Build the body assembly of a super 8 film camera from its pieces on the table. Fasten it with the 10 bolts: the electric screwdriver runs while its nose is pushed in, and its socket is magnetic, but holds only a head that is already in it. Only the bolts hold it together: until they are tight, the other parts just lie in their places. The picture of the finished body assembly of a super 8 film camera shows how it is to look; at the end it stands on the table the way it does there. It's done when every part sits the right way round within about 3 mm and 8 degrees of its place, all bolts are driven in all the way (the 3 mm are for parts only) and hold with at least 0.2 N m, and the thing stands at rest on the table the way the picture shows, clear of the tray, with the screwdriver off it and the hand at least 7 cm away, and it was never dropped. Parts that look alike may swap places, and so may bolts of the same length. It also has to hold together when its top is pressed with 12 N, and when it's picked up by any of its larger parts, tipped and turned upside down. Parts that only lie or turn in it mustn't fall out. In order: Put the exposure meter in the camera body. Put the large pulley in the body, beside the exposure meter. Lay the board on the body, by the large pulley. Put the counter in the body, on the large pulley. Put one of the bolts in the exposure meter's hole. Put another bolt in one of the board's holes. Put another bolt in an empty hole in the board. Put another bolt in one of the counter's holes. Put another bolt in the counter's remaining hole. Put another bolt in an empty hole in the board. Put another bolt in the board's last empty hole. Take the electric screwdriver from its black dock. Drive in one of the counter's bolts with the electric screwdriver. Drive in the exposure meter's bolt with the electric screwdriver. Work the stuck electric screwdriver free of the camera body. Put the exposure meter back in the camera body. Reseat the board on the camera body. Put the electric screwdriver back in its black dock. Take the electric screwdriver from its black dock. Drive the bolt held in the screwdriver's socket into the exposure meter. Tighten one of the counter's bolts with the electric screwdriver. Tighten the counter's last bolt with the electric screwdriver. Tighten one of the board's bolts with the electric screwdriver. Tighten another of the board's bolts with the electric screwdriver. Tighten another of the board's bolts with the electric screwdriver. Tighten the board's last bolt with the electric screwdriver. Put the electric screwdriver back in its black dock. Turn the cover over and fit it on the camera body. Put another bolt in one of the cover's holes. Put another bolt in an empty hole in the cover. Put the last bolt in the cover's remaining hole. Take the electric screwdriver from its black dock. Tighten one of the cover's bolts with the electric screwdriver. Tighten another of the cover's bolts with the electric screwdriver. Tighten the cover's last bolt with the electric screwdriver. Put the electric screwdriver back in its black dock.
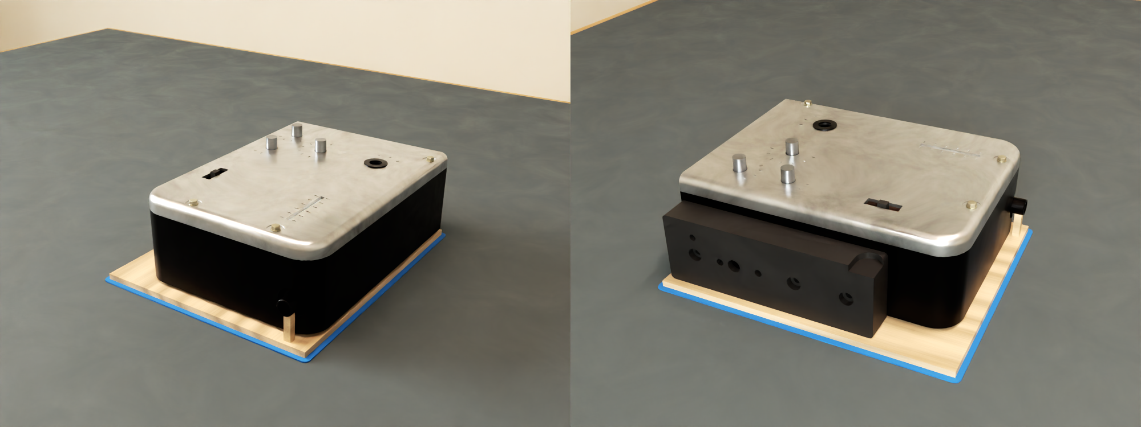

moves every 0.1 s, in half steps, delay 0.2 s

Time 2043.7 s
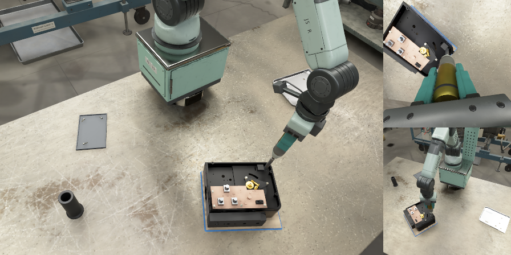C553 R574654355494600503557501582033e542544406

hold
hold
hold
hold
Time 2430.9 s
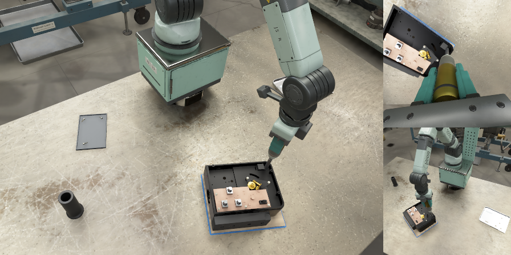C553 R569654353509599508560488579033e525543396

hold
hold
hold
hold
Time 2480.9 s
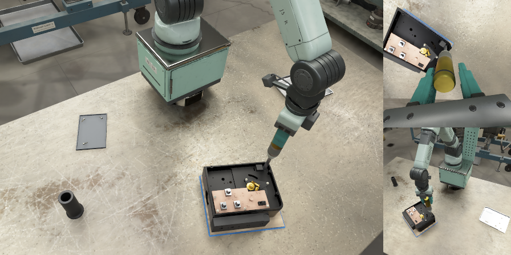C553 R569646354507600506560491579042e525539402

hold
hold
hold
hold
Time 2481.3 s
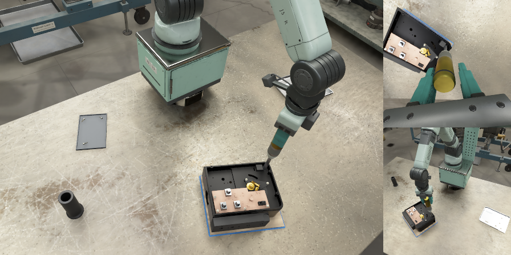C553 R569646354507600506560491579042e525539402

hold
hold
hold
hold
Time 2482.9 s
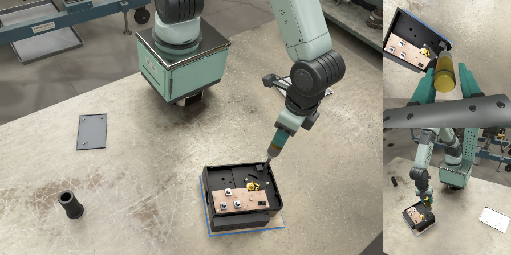C553 R569646354507600506560491579042e525539402

hold
hold
hold
hold
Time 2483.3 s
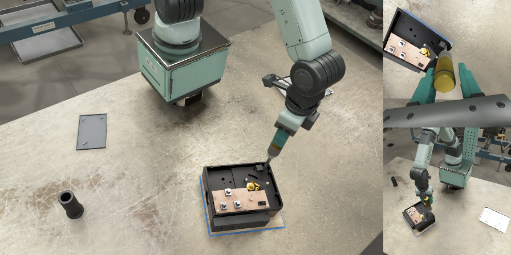C553 R569646354507600506560491579042e525539402

hold
hold
hold
hold
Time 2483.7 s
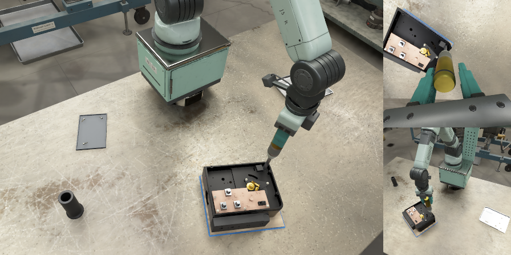C553 R569646354507600506560491579042e525539402

hold
hold
hold
hold
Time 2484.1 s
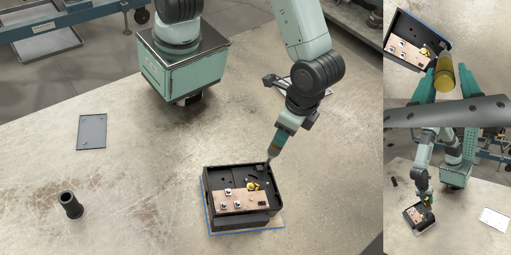C553 R569646354507600506560491579042e525539402

hold
hold
hold
hold
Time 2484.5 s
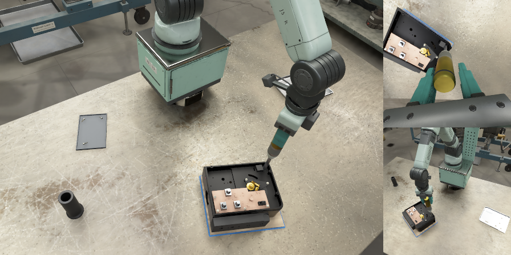C553 R569646354507600506560491579042e525539402

hold
hold
hold
hold
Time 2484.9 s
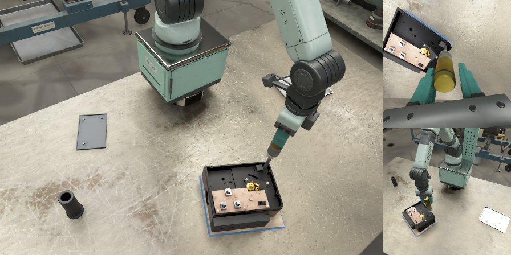C553 R569646354507600506560491579042e525539402

hold
hold
hold
hold
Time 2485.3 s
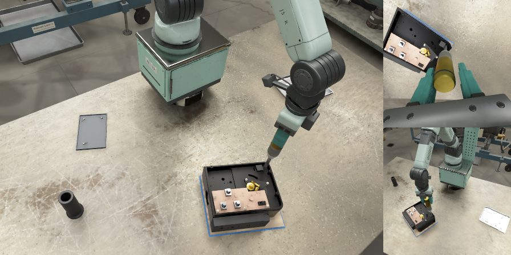C553 R569646354507600506560491579042e525539402

hold
hold
hold
hold
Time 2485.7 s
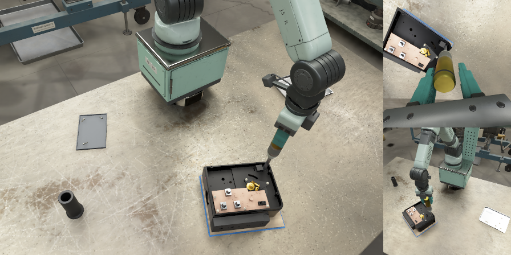C553 R569646354507600506560491579042e525539402

hold
hold
hold
hold
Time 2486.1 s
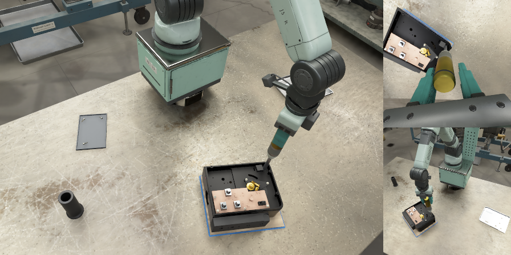C553 R569646354507600506560491579042e525539402

hold
hold
hold
hold
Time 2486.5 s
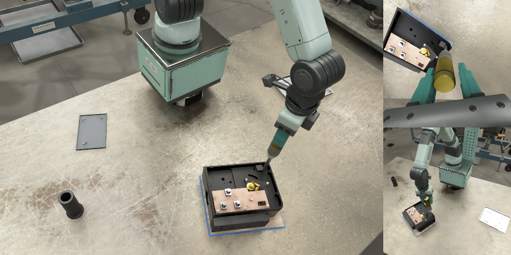C553 R569646354507600506560491579042e525539402

hold
hold
hold
hold
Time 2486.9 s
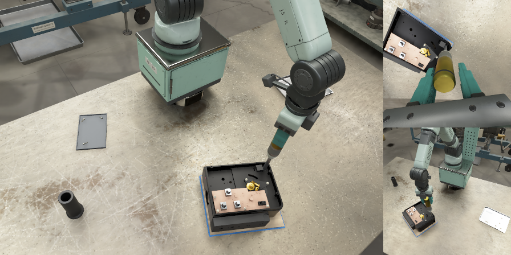C553 R569646354507600506560491579042e525539402

hold
hold
hold
hold
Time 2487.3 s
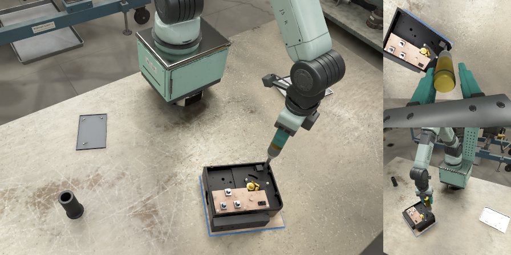C553 R569646354507600506560491579042e525539402

hold
hold
hold
hold
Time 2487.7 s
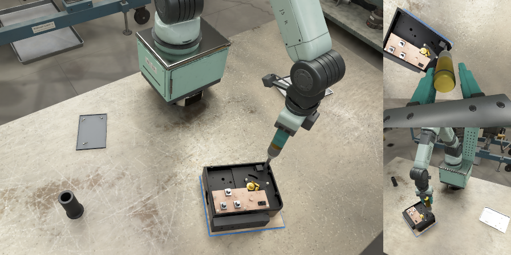C553 R569646354507600506560491579042e525539402

hold
hold
hold
hold
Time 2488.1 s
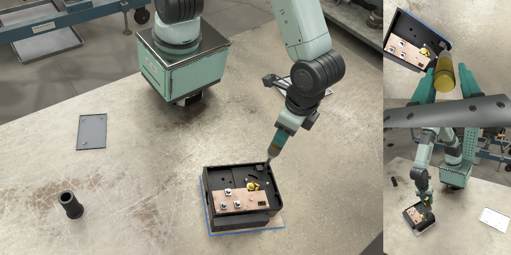C553 R569646354507600506560491579042e525539402

hold
hold
hold
hold
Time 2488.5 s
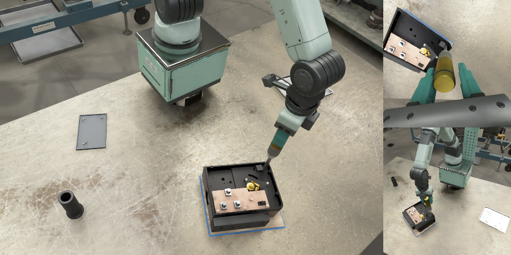C553 R569646354507600506560491579042e525539402

hold
hold
hold
hold
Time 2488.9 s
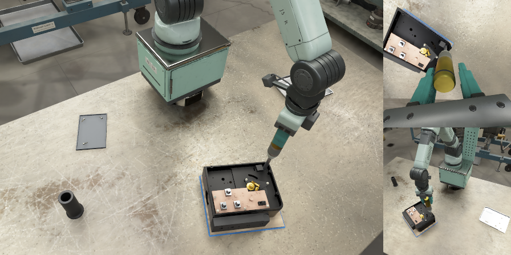C553 R569646354507600506560491579042e525539402

hold
hold
hold
hold
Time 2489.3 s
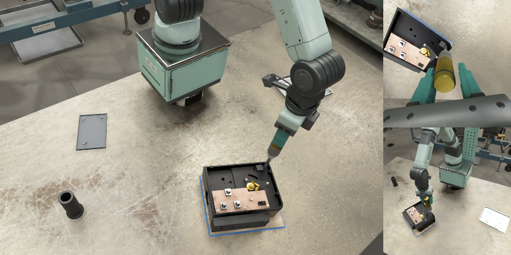C553 R569646354507600506560491579042e525539402

hold
hold
hold
hold
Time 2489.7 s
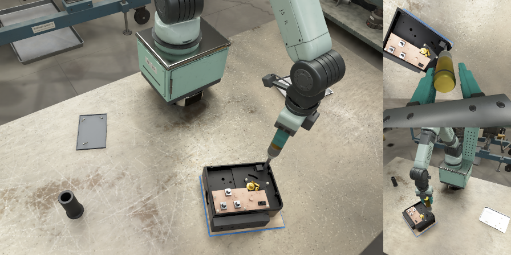C553 R569646354507600506560491579042e525539402

hold
hold
hold
hold
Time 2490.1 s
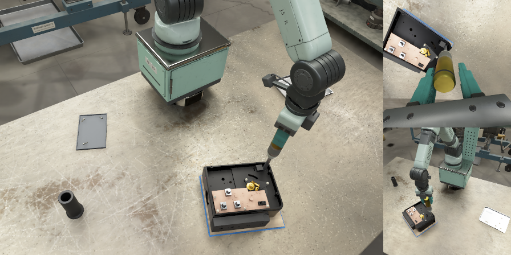C553 R569646354507600506560491579042e525539402

hold
hold
R500504500
R500508500
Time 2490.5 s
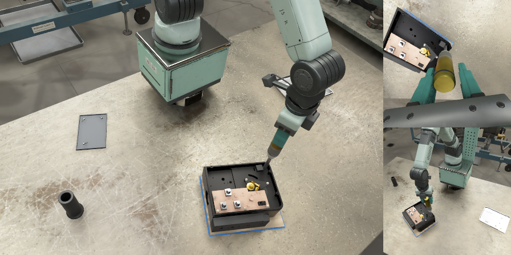C553 R569646354507600506560491579042e525539402

R500510500501502502500
R500510500
R498510501
R498508501
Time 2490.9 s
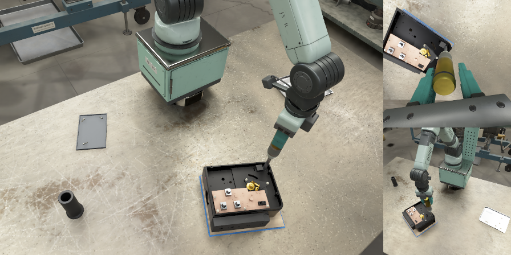C553 R569648354506600507561491579042e526540401

R500508500500502500500
R500508500
R498508501
R498508501
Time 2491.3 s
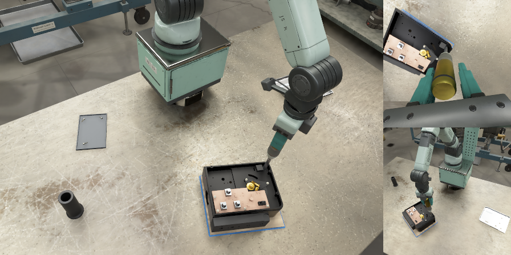C553 R569650354506600507562491578042e527540400

R500508500500502500500
R500508500
R500510500
R500510500
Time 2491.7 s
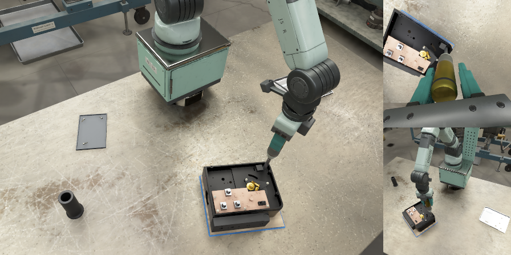C553 R569651354506600507562491578042e527541400

R500508500501502502500
R500508500
R499508498
R497508499
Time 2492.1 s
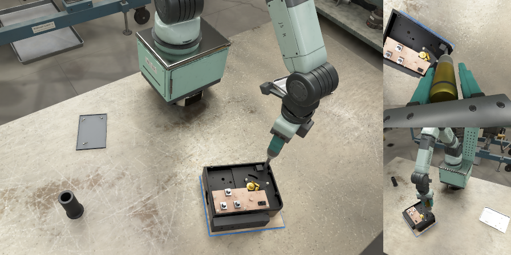C553 R569653354505600507563491577042e528542399

R498508501500502500500
R500508500
hold
hold
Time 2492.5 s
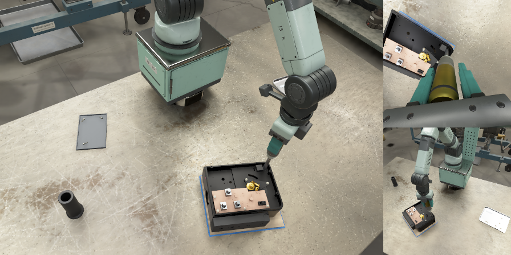C553 R569655354505600507564491577042e528543398

hold
hold
hold
hold
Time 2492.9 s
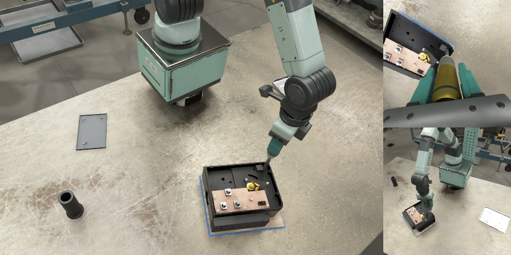C553 R569655354505600507564491577042e528543398

hold
hold
hold
hold
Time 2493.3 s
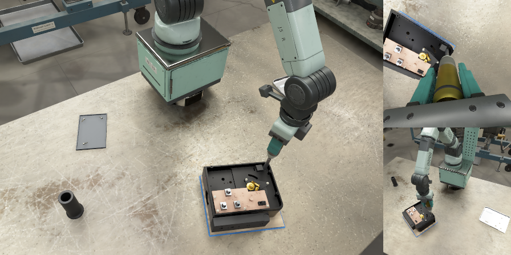C553 R569655354505600507564491577042e528543398

hold
hold
hold
hold
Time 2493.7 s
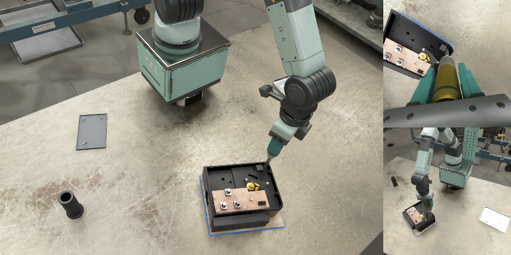C553 R569655354505600507564491577042e528543398

hold
hold
hold
hold
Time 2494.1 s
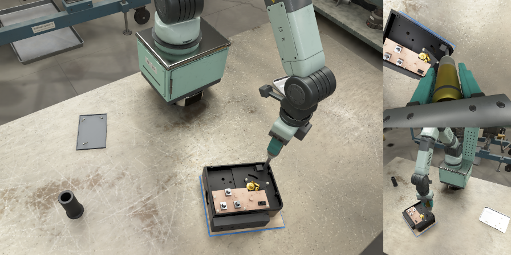C553 R569655354505600507564491577042e528543398

hold
hold
hold
hold
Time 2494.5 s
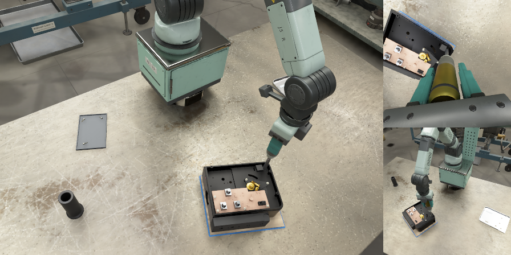C553 R569655354505600507564491577042e528543398

hold
hold
hold
hold
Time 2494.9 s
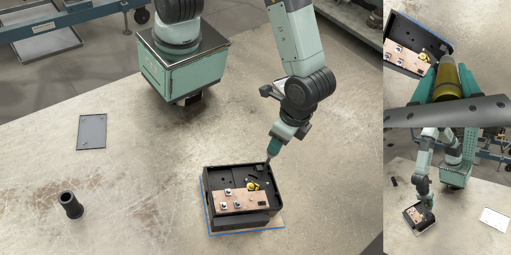C553 R569655354505600507564491577042e528543398

R500500500500500500460
R500500500498500501460
R500500500497502499460
hold
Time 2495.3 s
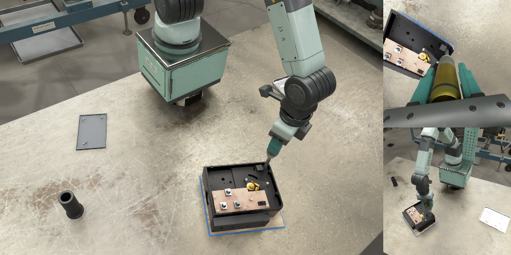C553 R569655354505600507564491577042e528543398

R500500500500500500490
R500500500500500500490
R497500499500500500490
hold
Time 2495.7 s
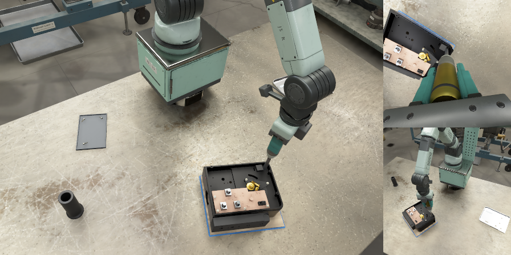C553 R569655354506600507564491576036e528543398

R500500500499500503490
R501500502499500503466
hold
R498498501500500500500
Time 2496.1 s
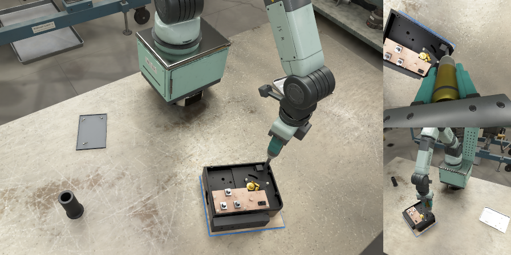C553 R569655354506600506564492576034e528543398

hold
hold
hold
hold
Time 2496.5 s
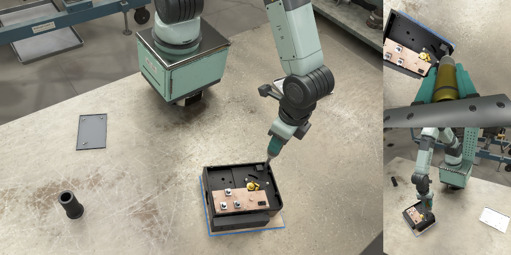C553 R569655354506600506564491576033e528542398

hold
hold
R501502502
R500500500
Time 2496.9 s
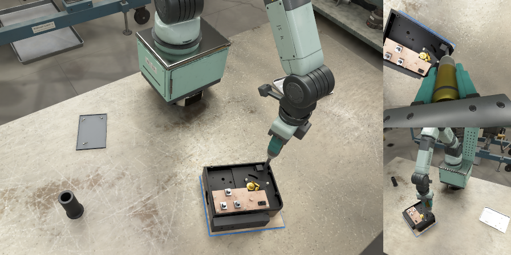C553 R569655354506600506564491576033e528542398

hold
hold
hold
R498504501
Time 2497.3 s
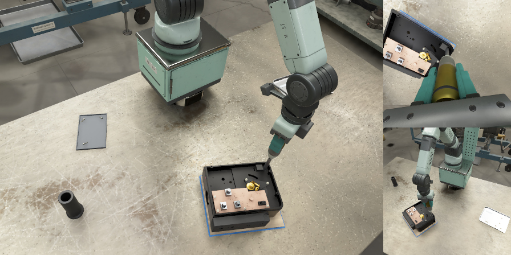C553 R569655354506600505564492576033e529542399

R501502502
R502502503
hold
R500502500
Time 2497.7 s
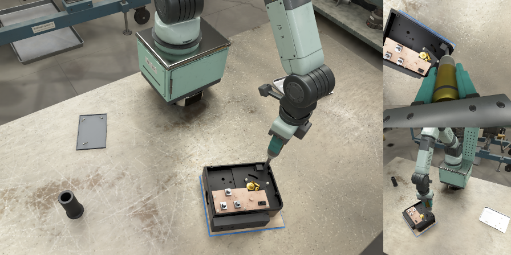C553 R569655354507600506564491576033e528542398

R500504496506500501500
R500504493508498502500
R500500493
R503500498504498502500
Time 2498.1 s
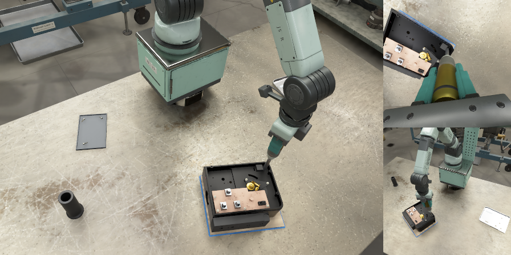C553 R568655353507599508564489576033e528543398

R503502498502500503500
R504504500500500504500
R503502501499500503500
R503500501499500503500
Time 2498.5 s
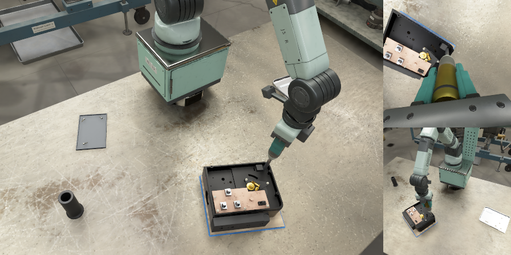C553 R569655352504599509564490576033e529544397

hold
R501502497503500501500
R500502493506500501500
R505502492507498503500
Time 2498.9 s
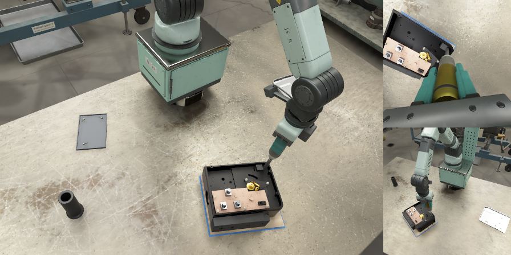C553 R570655352503600509565491576033e530544397

R505502492505498504500
R505502492507500503500
R504502495505500504500
R503502498502500503500
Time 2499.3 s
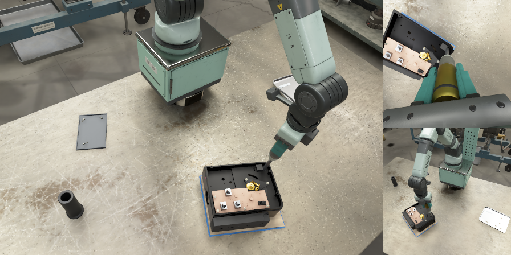C553 R570654351501599512564490576033e530546395

R504500502499500503500
R505502504498500504500
R504500507495498503500
R504500507493498504500
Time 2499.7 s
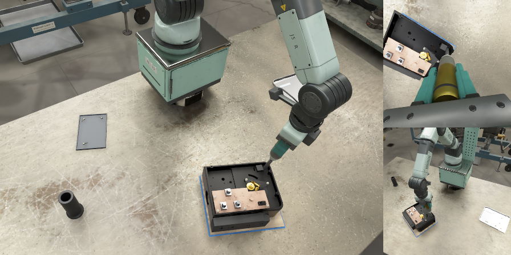C553 R571654351499599512565491576033e532546395

R504500502
R506502501498500504500
R507500496500500504500
R506500494505498504500
